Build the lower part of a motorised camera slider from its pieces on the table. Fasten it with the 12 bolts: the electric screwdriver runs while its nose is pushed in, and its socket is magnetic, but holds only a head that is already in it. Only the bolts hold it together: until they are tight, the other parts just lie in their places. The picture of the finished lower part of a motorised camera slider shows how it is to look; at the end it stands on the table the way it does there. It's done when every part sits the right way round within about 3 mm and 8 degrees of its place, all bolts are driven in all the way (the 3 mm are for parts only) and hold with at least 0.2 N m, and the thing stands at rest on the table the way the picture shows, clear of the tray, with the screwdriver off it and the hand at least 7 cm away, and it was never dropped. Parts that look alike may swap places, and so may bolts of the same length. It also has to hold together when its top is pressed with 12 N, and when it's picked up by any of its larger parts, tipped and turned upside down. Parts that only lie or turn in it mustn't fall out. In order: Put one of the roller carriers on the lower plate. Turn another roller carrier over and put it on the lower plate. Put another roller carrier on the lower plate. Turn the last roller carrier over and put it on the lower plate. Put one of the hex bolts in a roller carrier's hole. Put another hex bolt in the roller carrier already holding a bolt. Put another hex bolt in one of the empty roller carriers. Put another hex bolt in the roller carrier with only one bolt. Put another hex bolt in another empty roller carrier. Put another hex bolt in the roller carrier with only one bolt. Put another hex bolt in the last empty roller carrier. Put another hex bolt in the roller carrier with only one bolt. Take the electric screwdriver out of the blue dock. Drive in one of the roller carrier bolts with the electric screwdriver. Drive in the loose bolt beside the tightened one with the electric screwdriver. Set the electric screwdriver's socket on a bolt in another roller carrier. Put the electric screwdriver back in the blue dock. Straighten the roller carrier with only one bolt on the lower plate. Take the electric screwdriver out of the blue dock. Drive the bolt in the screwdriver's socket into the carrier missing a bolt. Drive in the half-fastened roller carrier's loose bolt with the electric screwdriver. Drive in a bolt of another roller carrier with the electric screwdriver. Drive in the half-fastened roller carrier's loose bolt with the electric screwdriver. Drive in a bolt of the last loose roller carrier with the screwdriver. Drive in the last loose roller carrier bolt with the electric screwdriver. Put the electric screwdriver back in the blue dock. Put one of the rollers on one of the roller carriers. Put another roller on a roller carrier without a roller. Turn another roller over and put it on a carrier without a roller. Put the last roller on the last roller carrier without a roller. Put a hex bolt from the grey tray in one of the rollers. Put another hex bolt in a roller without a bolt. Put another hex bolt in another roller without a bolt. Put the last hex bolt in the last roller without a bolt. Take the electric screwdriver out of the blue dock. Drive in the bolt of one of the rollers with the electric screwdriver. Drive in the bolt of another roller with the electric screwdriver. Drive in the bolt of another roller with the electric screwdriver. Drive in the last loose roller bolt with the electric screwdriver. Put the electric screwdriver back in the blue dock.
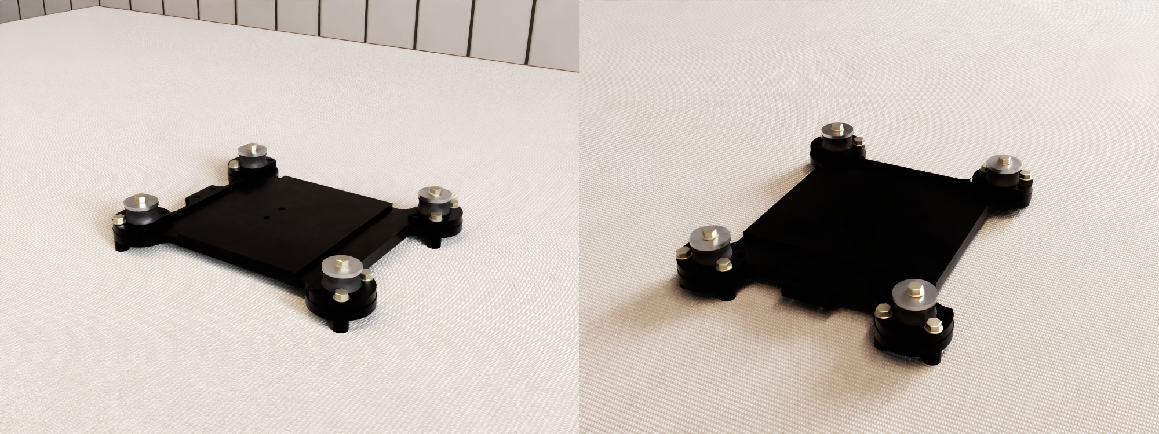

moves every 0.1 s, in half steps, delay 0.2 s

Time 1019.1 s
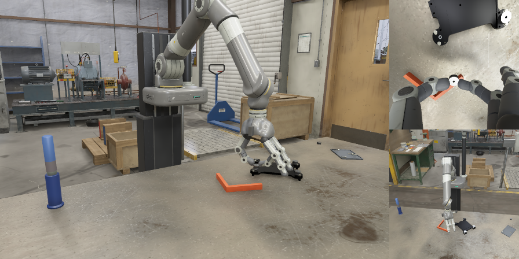C513 R556587495503600499586497449015t500479658i530608670m500518659r470608669e514443546

R515512561501450504500
R510512546500462503500
R507508530501476502500
R504504515501488502500
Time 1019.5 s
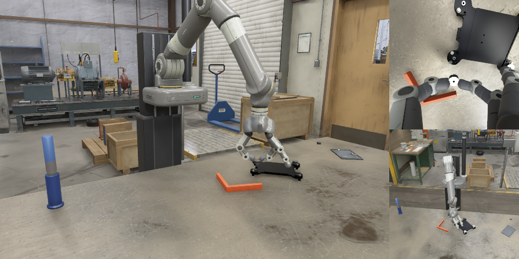C513 R560589511500600500600500492015t500479658i530608670m500518659r470608669e515440550

hold
hold
hold
hold
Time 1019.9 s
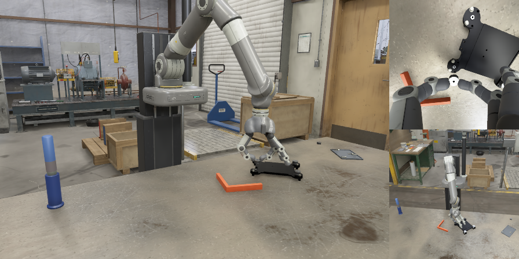C513 R561590514499600500600501501015t500479658i530608670m500518659r470608669e516440550

hold
hold
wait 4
R498506507499500498500
R499518517499500496500
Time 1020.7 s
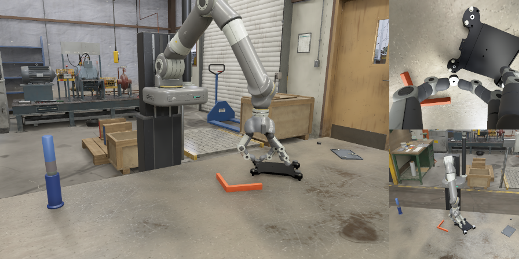C513 R561590514499600500600501500015t500479658i530608670m500518659r470608669e516441550

R500526518
R499528517499500498500
R499526511
R500520506
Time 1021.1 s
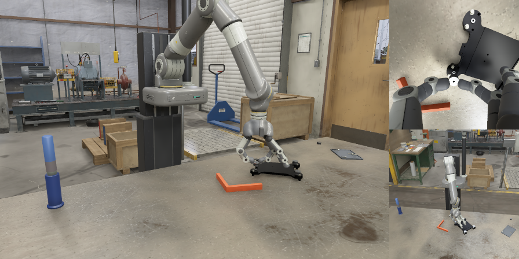C513 R561595517501600500600499500015t500479658i530608670m500518659r470608669e518442549

R500512500
R500508500
R500506500
R500506500
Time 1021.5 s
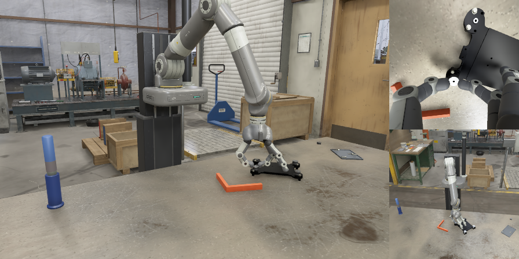C513 R561598518501600500600499500015t500479658i530608670m500518659r470608669e519444549

hold
hold
hold
hold
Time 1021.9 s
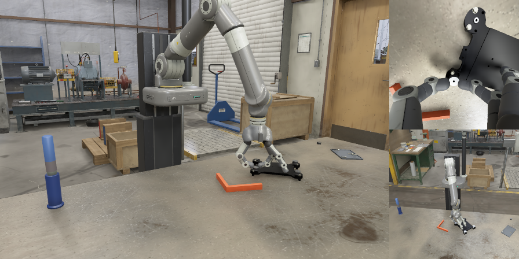C513 R561599518501600499600499500016t500479657i530608670m500518659r470608669e519445548

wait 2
Rt500501500m500498499
Rm500499500
Rt500499500m500501500
Rt500497500m500503500
Rt500496500
Rt500497500m500503500
Ri500508495r500508495
Ri500512491r500512492
Ri500513490m500501501r500512491
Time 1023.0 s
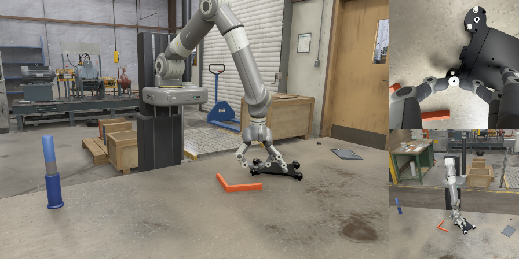C513 R561599518501600499600499500021t500476657i530608670m500521659r470608669e519445548

Ri500510492r500509493
Rr500506495
hold
Ri500501499r500502498
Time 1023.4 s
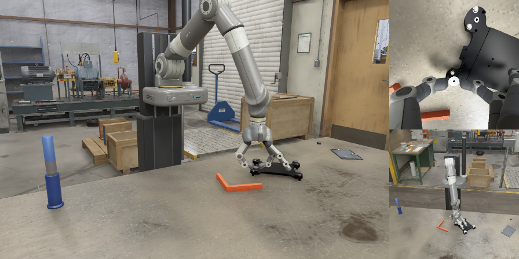C513 R561599518501600499600499500023t500476657i530621660m500522660r470620661e519445548

Ri500501499
Rt500500501r500501499
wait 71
R500496500
R501484502
R500468503
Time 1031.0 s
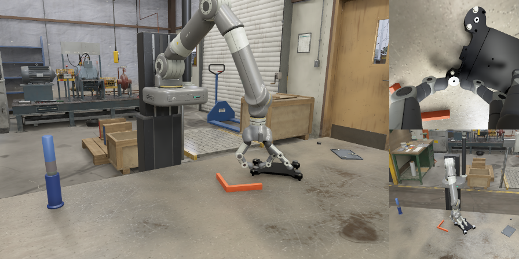C513 R561599518501600499600499500023t500475658i530624657m500522660r470624657e519445548

R498446501
R500428500
R502416499
R500408497
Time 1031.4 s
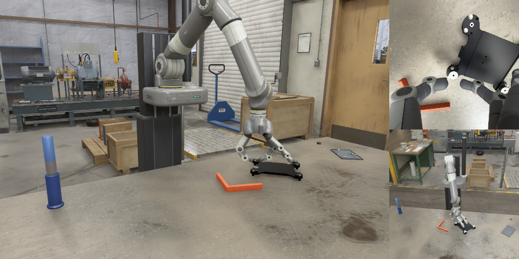C513 R561587518502600499600498500023t500476658i530624657m500522660r470624657e515437553

R499404498
R497404500
R498402501503500503500
R500402500
